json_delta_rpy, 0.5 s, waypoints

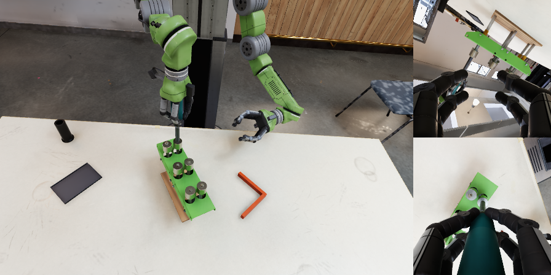R 546 -41 1054, 1 -1 -100, -89 45 -1, 6, tips 19 -10 145, 18 12 145, -18 12 145, -18 -11 145. L 457 185 917, 50 -87 0, 75 43 -50, 42, tips 18 29 147, 18 -29 147, -18 -29 146, -18 29 147. Base. Camera 1100 26 1591, -66 4 -75, -2 100 7

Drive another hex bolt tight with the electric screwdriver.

{"right": {"position": {"x": -0.8, "y": -1.0, "z": -8.9}, "rotation": {"roll": 0.1, "pitch": 0.2, "yaw": 0.0}, "grip": 0.00, "thumb": {"thumb_x": -2.3, "thumb_y": 19.6, "thumb_z": -10.7}, "index": {"index_x": 7.0, "index_y": -27.0, "index_z": -15.8}, "middle": {"middle_x": 8.0, "middle_y": -26.0, "middle_z": -13.9}, "ring": {"ring_x": 8.0, "ring_y": 25.9, "ring_z": -14.9}}, "left": {"position": {"x": 0.9, "y": 0.3, "z": -0.6}, "rotation": {"roll": 0.1, "pitch": 0.0, "yaw": 0.0}, "thumb": {"thumb_x": 0.0, "thumb_y": -0.8, "thumb_z": 0.3}, "index": {"index_x": 0.0, "index_y": 0.4, "index_z": 0.1}, "middle": {"middle_x": 0.0, "middle_y": -0.5, "middle_z": 0.0}, "ring": {"ring_x": 0.0, "ring_y": 0.7, "ring_z": 0.0}}, "base": {"forward": 0.0, "left": 0.1, "turn_left": 0.0}}
